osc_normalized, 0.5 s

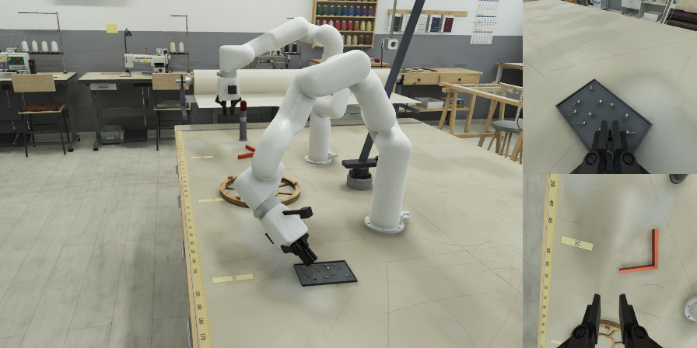R 469 -431 231, 0 0 -100, -97 -25 0, 24. L 395 536 46, -53 61 -60, 76 66 0, 6. Camera 728 1462 645, -20 -91 -35, -98 21 2

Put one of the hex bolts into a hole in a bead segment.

[0.000, 0.000, 0.000, 0.000, 0.000, 0.000, 0.46, 0.104, -0.472, 0.195, -0.470, -0.416, -0.022, 1.00]
